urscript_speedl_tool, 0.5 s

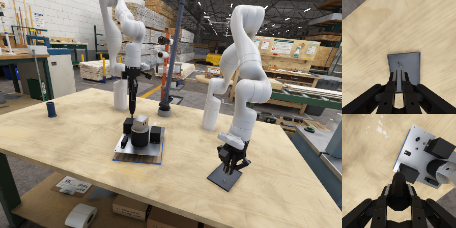R -174 273 851, -1 100 0, 40 0 -92, 34. L 270 425 520, 0 100 0, -68 0 74, 8. Camera 501, 4 39 92, 99 -10 0

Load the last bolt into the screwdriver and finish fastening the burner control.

speedl(in_tool([0.001, 0.000, 0.002, 0.00, 0.00, 0.00]), a=5) # right
rq_move(183) # right
speedl(in_tool([0.002, 0.000, 0.000, 0.01, -0.01, -0.74]), a=5) # left
rq_move(228) # left
